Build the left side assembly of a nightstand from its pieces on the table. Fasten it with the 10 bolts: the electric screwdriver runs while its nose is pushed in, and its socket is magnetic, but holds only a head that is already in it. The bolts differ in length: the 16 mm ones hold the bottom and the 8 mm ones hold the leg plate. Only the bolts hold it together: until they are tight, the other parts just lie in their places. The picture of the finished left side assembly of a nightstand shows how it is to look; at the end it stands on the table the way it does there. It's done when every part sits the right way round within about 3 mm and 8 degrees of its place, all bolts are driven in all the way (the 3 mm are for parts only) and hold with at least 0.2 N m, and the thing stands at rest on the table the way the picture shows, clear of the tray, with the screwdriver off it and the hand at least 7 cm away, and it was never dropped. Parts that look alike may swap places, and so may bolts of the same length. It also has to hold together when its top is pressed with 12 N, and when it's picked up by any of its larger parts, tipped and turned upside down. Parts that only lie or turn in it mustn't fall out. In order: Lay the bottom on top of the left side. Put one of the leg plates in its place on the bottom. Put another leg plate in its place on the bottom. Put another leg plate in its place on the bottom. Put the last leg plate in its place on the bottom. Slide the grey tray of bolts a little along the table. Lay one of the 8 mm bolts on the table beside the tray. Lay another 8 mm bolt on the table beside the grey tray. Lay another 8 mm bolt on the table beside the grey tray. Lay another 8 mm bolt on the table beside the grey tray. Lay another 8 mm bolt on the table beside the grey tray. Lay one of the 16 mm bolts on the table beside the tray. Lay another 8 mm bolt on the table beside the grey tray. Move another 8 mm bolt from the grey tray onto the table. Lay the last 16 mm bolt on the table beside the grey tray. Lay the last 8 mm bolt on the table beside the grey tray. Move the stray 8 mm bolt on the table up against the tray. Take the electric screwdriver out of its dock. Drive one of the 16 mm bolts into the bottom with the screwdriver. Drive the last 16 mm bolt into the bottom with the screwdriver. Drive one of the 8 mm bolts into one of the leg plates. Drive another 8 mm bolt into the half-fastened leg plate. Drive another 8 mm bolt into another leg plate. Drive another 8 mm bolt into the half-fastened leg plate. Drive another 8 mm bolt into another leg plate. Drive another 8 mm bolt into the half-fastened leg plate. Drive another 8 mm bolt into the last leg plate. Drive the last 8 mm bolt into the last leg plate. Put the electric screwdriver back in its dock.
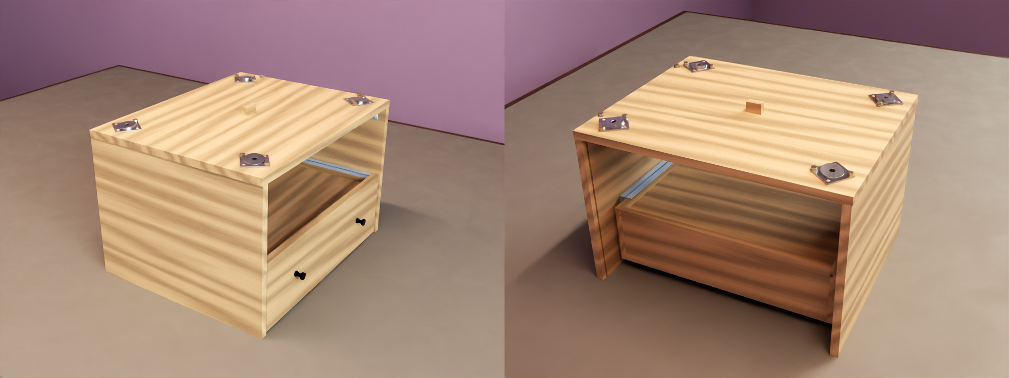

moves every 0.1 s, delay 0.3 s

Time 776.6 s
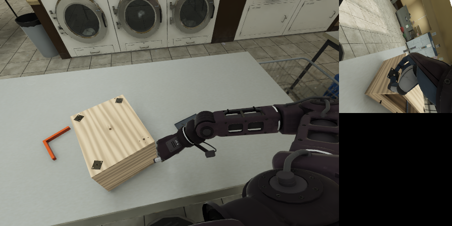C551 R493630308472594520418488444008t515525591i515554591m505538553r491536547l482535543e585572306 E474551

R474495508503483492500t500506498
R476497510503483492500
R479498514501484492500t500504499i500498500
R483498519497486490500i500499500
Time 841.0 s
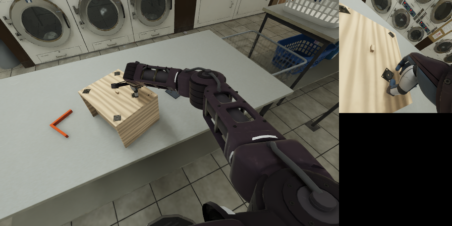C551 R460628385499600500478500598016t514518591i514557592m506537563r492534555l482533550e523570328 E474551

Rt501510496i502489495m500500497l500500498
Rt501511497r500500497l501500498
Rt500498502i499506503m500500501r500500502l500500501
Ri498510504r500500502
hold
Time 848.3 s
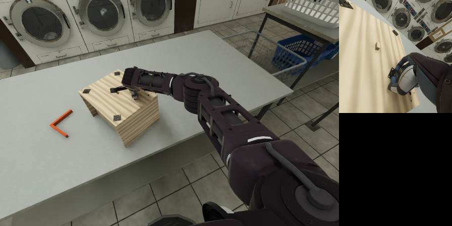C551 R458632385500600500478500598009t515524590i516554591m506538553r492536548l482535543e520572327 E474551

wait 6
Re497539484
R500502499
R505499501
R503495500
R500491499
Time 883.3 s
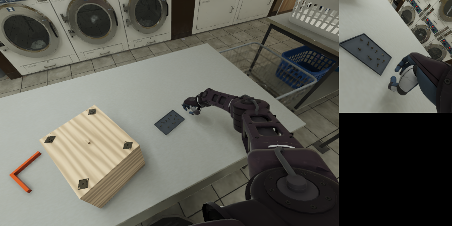C551 R524666387499600499430500571006t515525591i515553592m506536562r492534555l482533550e555586318 E474551

hold
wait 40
Re500505497
hold
Re500509495
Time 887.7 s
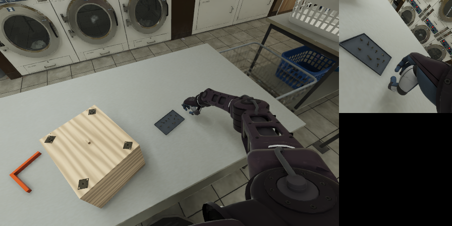C551 R524666387499600500429500571006t515525591i515553592m506536562r492534555l482533550e555586319 E474551

hold
hold
hold
hold
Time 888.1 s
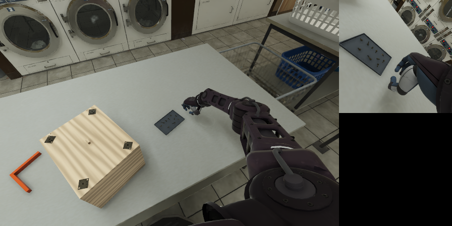C551 R524666387499600500429500571006t515525591i515553592m506536562r492534555l482533550e555588317 E474551

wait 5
R498500497
R488504490e505505496
R478509481
R472512476500499500500
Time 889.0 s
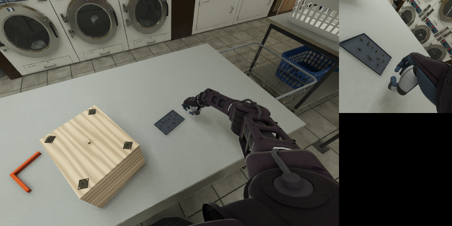C551 R524666387499600500429500571006t515525591i515553592m506536562r492534555l482533550e555588317 E474551

R471513475
R470513476
R471511478
R481507485
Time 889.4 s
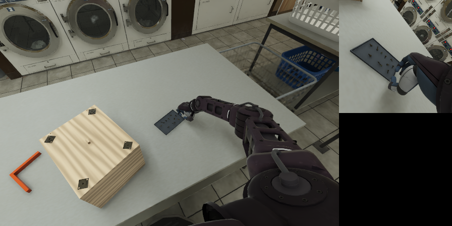C551 R515670380500600500429500570006t515525591i515553592m506536562r492534555l482533550e557590315 E474551

hold
R499500498
hold
hold
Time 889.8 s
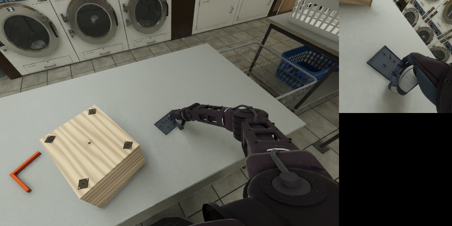C551 R506675373500600500429500570006t515525591i515553592m506536562r492534555l482533550e556591315 E474551

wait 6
R499500498
R499502497
R499504496
R499504497
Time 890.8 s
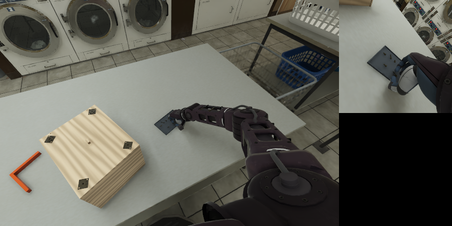C551 R506675373500600499429500570006t515525591i515553592m506536562r492534555l482533550e556591315 E474551

R498504497
R498505497
R499505497
R499505498
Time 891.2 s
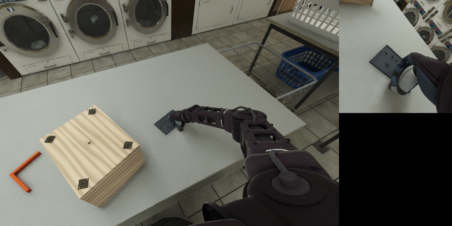C551 R506676372499600499429500570006t515525591i515553592m506536562r492534555l482533550e555592314 E474551

R500505498
R500504498
R500504499
R500503499
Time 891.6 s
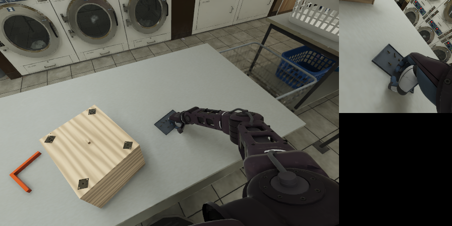C551 R505679371500600499429500570006t515525591i515553592m506536562r492534555l482533550e554594314 E474551

R500503499
R500502499
R500502499
R500499499
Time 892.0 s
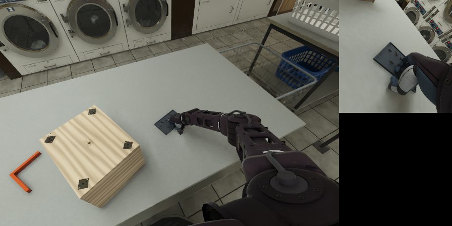C551 R506681371499600499429500570006t515525591i515553591m506536562r492534555l482533550e552595313 E474551

hold
Ri500501502
hold
hold
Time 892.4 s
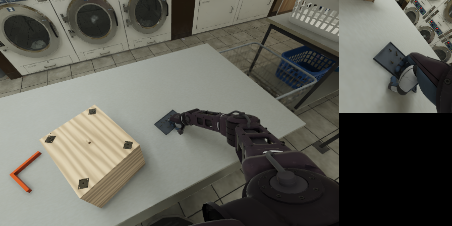C551 R506681371499600499429500570006t515525591i515553591m506536562r492534555l482533550e552596313 E474551

hold
Ri499501501
hold
R500500498
R502501496
R503502495
R505502493i500501501
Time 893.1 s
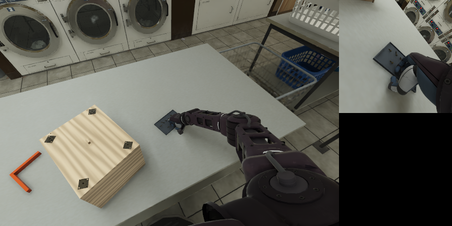C551 R506681371499600500429500570006t515525591i515552592m506536562r492534555l482533550e552595313 E474551

R507502491
R509502489500500499500
R511502487
R514503485i500496499
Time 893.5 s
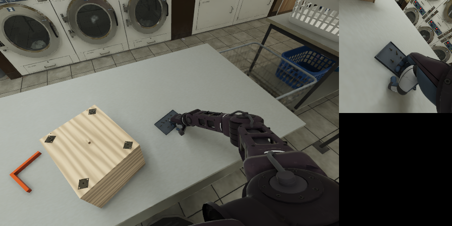C551 R507681370499600500429499570007t515525591i515554592m506536562r492534555l482533550e554595313 E474551

R516504483i501491498
R518505481i502486497
R520505480i503480496
R521506480i503474493
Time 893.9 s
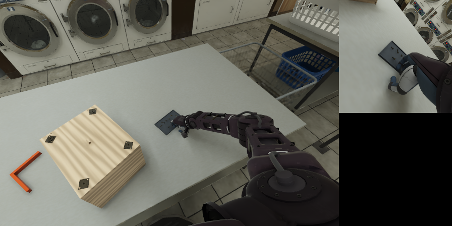C551 R511680367499600501429498570013t515525591i513566594m506536562r492534555l482533550e560594311 E474551

R521506479t500501499i504470491
R520506479t500501500i505468489
R520506479i506467487
R519505479i503471485
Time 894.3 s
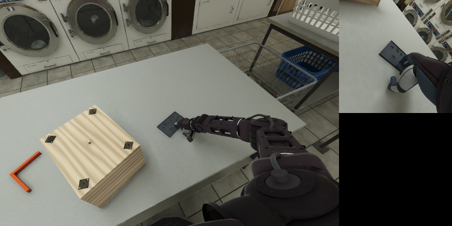C551 R516679362498600502429497570015t515525591i512571596m506536562r492534555l482533550e567593308 E474551

R518503481i502482489
R512500486i498508505
R510501487i497514508
R511501488i498513507
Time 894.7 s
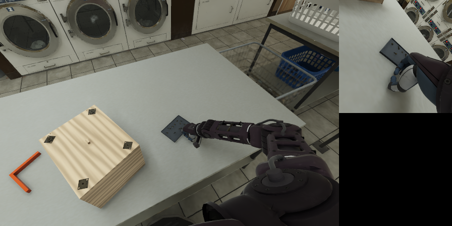C551 R522681355500600500429500570000t515526591i518538583m506536562r492534555l482533550e573593304 E474551

R512502487i499507504
R512502487i499503502
R512502486
R511503486
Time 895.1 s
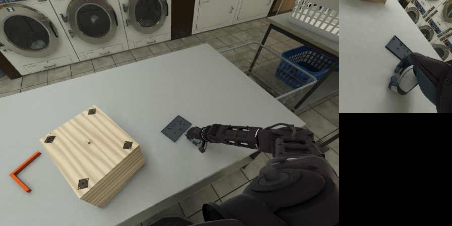C551 R528681350500600500429500570004t515526591i515551590m506536562r492534555l482533550e579592300 E474551

R508503490i500501500
R504502494t500499500
R501502498
Ri500500501
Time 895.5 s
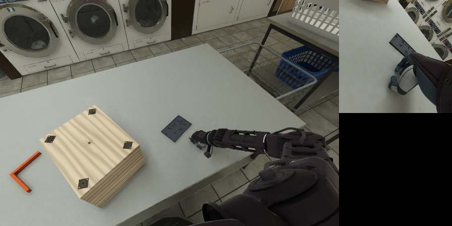C551 R533682345500600500429500570005t515527590i515553591m506536562r492534555l482533550e583591296 E474551

Rt500498500
Rt500498501e500508491
Rt500499500
R499499500t500505498i500496499m500500499r500500499l500500499
R497495502t501511496i502491496m500500498r500500497l500500498
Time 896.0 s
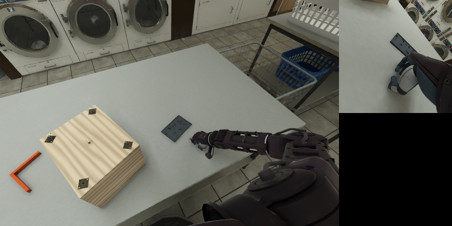C551 R533682345500600500429500570006t515526590i515553591m506536562r492534555l482533550e584591295 E474551

R496489502t502517492i503486492m500500497
R497485500t502516492i503487492m500500497r500500498l500500498
R499489499t501509496i501492497m500500497r500500498l500500498
Rt499493503i499506504m499500502r500500502l500500501
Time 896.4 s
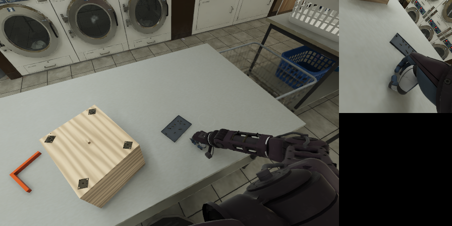C551 R533681345500600500429500570000t515530588i516549590m506536561r492534554l482533549e584592293 E474551

Rt499493503m499500504r500500502
hold
Rr500500502l500500501
Rl500500502
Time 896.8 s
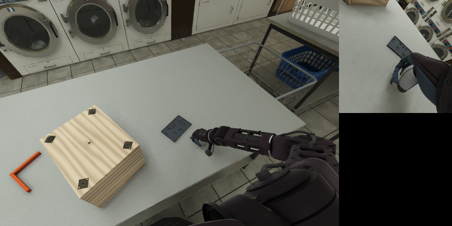C551 R532677345500600500429500570000t515535588i517545589m506536558r492534552l482533547e585591293 E474551

hold
hold
hold
hold
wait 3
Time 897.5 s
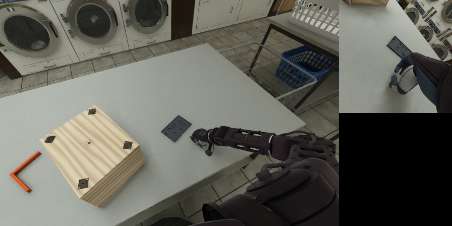C551 R532677345500600500429500570002t514529590i515551591m505536562r492534556l482533550e585591293 E474551

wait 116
R499492499
R499478499
R499475499
R499485499
hold
hold
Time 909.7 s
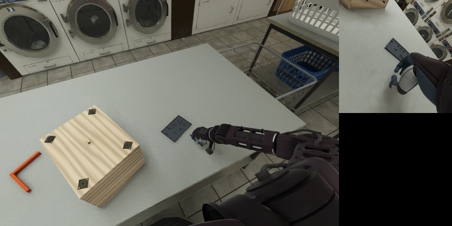C551 R532671345500600500429500570002t514529590i515551591m505536562r492534556l482533550e587589292 E474551

hold
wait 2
B499495504
B498486512
B497474521
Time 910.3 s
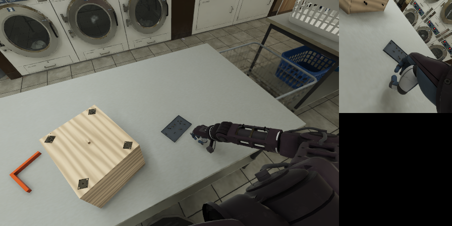C551 R532669345500600500429500570002t514529590i515551591m505536562r492534556l482533550e589586293 E474551

B496464529
B495456535
B495451539
B494449542
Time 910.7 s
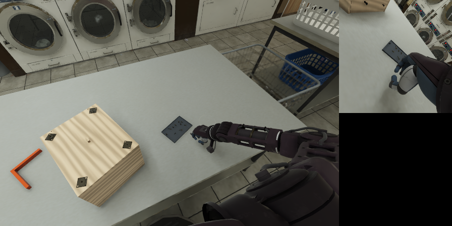C551 R533669345500600500429500570002t514529590i515551591m505536562r492534556l482533550e590586293 E474551

B495451540
B495454537
B496461532
B496471525
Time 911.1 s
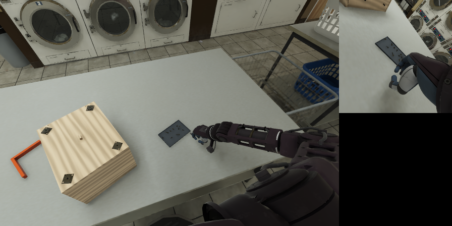C551 R532670345500600500429500570002t514529590i515551591m505536562r492534556l482533550e588586293 E474551

B498481516
B499491507
B497493506
B493484513
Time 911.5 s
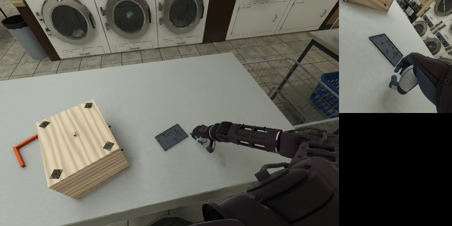C551 R531670345500600500429500570002t514529590i515551591m505536562r492534556l482533550e587586292 E474551

B489472524
B485462532
B482455538
B481451541
